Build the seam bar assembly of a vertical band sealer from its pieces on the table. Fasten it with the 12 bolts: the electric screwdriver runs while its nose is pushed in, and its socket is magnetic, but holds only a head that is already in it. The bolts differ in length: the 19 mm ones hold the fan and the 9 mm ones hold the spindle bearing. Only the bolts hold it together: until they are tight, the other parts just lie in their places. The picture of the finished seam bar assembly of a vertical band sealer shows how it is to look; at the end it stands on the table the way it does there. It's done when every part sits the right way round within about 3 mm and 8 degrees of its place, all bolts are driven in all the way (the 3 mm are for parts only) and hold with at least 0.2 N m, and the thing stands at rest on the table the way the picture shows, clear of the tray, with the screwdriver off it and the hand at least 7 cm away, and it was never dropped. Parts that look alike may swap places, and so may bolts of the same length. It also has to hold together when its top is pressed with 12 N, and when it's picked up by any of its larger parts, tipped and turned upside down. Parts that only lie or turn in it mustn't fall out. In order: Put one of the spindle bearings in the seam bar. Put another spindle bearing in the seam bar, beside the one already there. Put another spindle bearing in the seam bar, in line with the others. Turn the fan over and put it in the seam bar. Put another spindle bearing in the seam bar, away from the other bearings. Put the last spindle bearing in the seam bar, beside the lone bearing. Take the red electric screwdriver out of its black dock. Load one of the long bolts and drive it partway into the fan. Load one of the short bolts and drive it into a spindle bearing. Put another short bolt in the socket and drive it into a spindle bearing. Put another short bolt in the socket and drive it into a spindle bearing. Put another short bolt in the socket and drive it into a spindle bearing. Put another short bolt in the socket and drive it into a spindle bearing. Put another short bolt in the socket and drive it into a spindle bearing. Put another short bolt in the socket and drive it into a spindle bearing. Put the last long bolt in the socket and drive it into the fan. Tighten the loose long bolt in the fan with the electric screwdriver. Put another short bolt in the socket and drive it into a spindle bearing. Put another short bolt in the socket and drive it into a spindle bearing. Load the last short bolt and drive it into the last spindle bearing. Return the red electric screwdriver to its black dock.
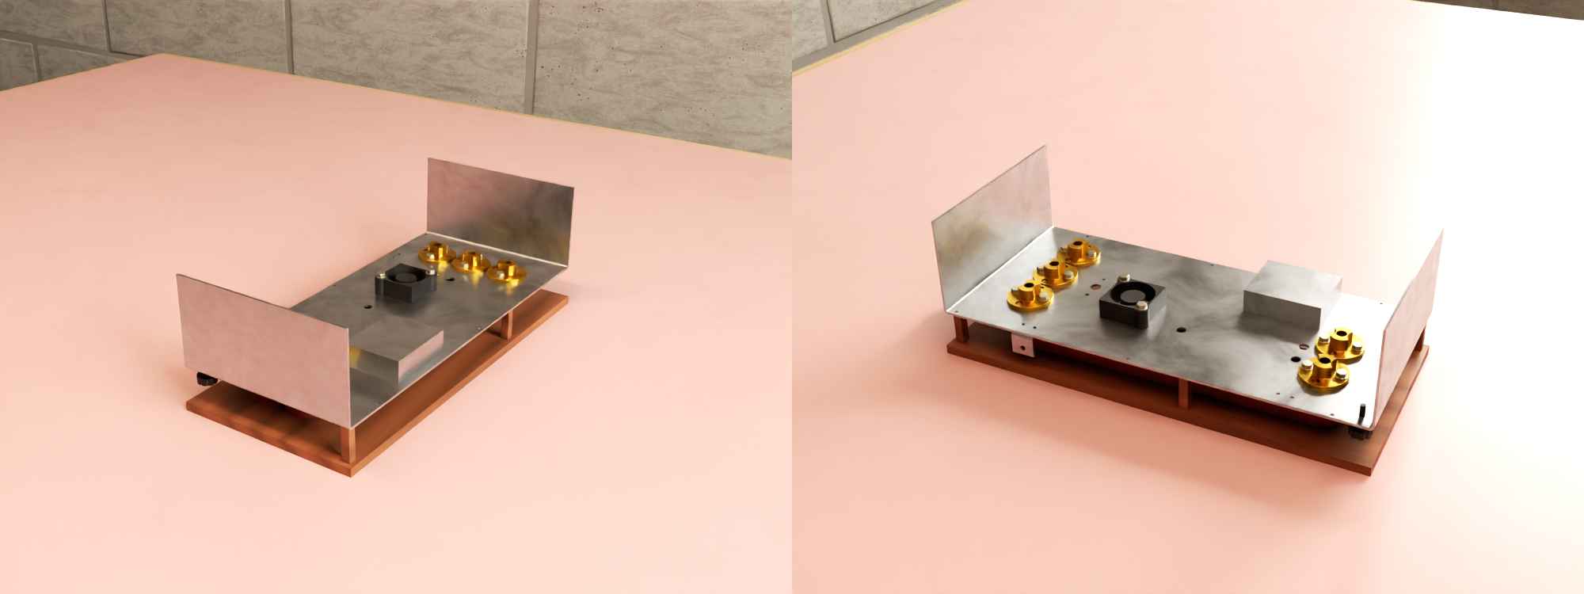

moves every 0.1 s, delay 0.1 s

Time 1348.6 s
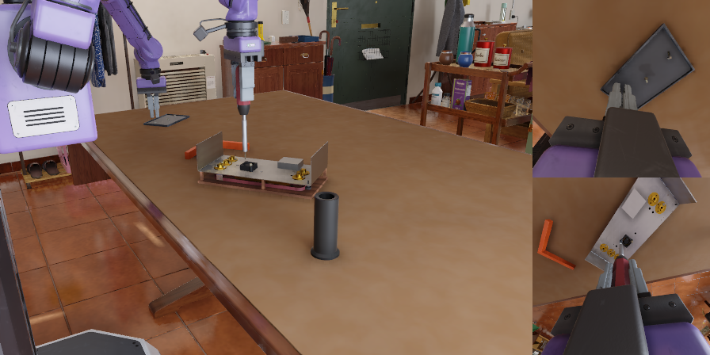C521 R487555510500600500545500411028e442456454 L402597650500600502598500520007e376479600

L500501500
hold
hold
hold
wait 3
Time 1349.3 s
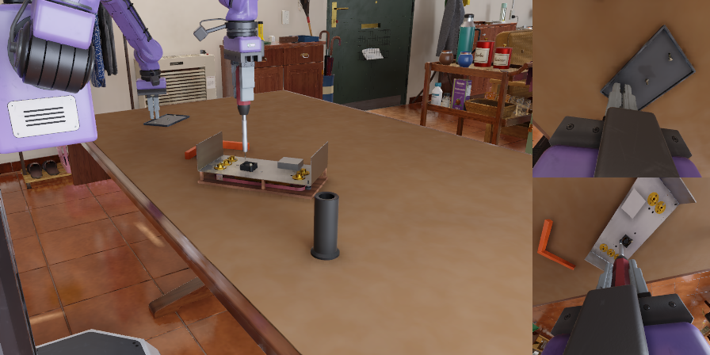C521 R487555510500600500545500411028e442456454 L402597650500600503598499520007e376479600

hold
hold
hold
hold
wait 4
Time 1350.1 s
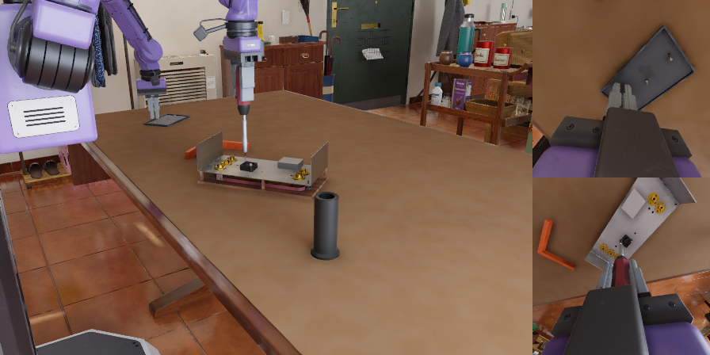C521 R487555510500600500545500411028e442456454 L402597650500600503598499520007e376479600

hold
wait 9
R501500501
R502501502
R502502502
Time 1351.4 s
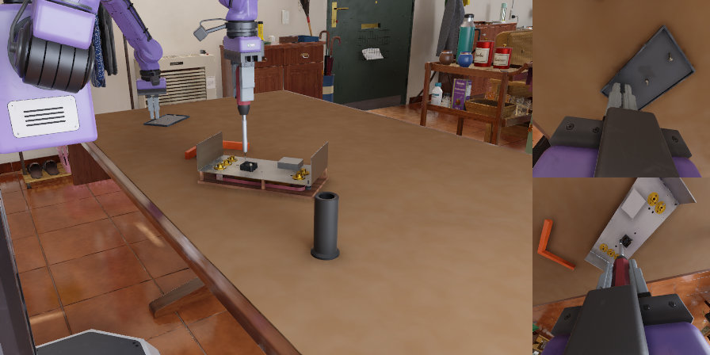C521 R487555510500600500545500411028e442456455 L402597650500600503598499520007e376479600

R501503501
R500503500
R500503499
R499503499
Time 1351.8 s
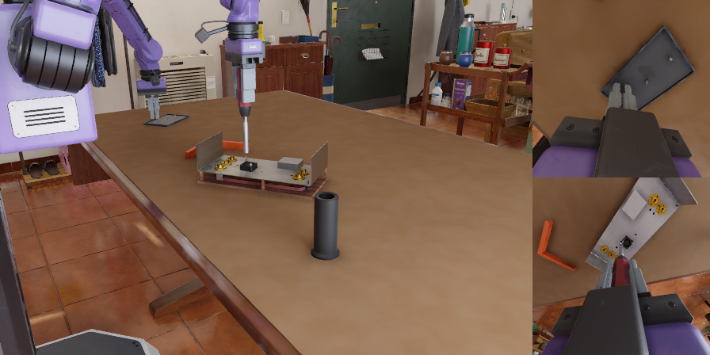C521 R488556510500600500545500411028e443457455 L402597650500600503598499520007e376479600

R499504499
R499504499
R499504499
R499504499
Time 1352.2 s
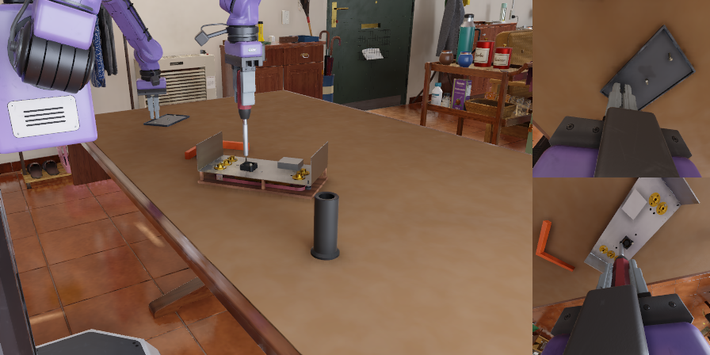C521 R488558510500600500545500411028e443457456 L402597650500600503598499520007e376479600

R499504499
R499504499
R499504499
R499503500
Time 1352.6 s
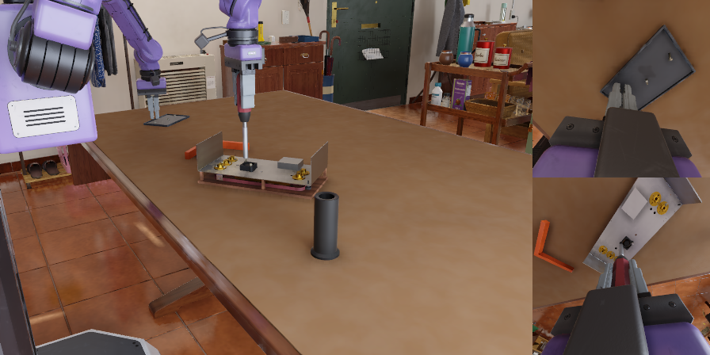C521 R487559510500600500545500411028e443457456 L402597650500600503598499520007e376479600

R500499500
R500499500
hold
hold
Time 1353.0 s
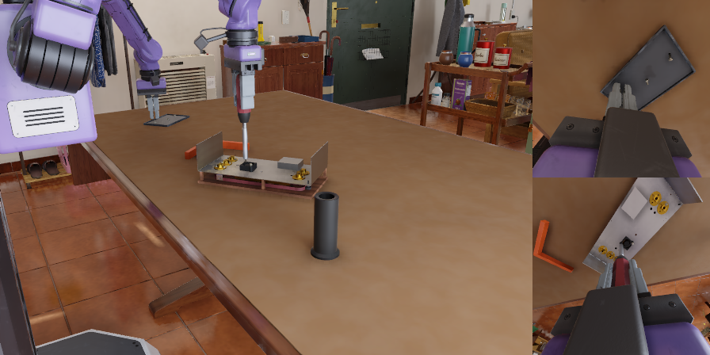C521 R487559510500600500545500411028e443457456 L402597650500600503598499520007e376479600

hold
hold
hold
hold
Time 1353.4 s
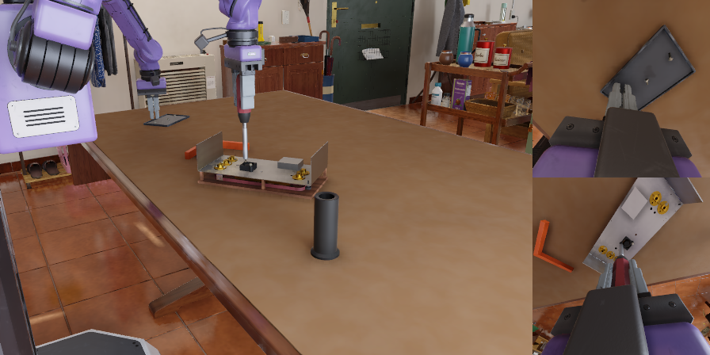C521 R487559510500600500545500411028e443457456 L402597650500600503598499520007e376479600

hold
hold
hold
R499501500
R499506500
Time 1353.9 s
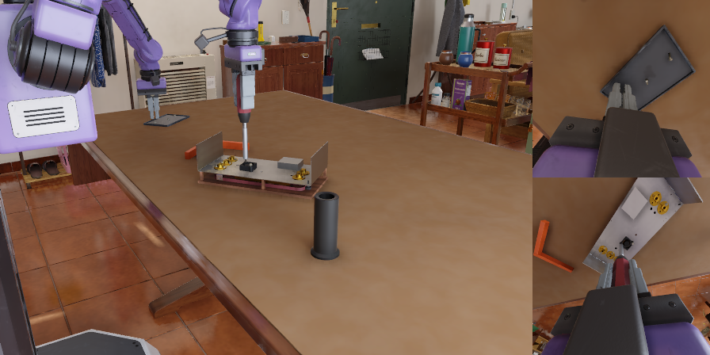C521 R487559510500600500545500411028e443457456 L402597650500600503598499520007e376479600

R499510500
R500512500
hold
R501507499
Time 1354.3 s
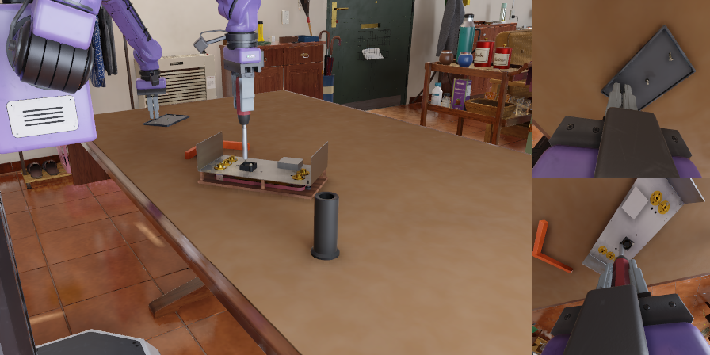C521 R487560510500600499545499411028e444457457 L401597650500600503598499520007e376479600

R501506499
hold
hold
R500506500
